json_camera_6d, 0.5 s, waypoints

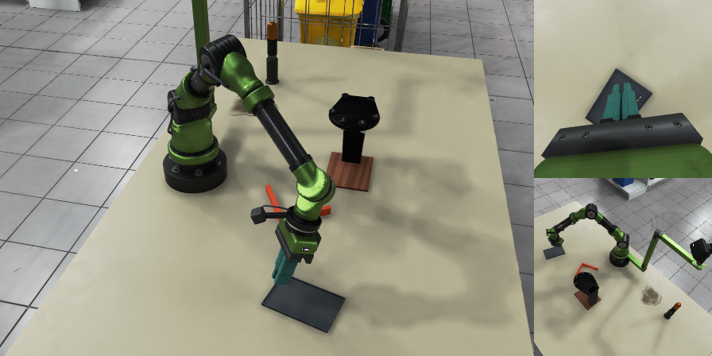R 29 200 1114, -29 84 45, -26 -52 81, 6. Camera 898, -1 -79 -61
{"arm": {"position": [0.029, 0.200, 1.114], "rotation": [-0.922, -0.116, -0.369, -0.260, -0.523, 0.812], "gripper": 0.006}}

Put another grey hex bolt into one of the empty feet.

{"arm": {"position": [0.106, 0.047, 1.144], "rotation": [-0.594, -0.131, -0.794, -0.706, -0.387, 0.593], "gripper": 0.005}}
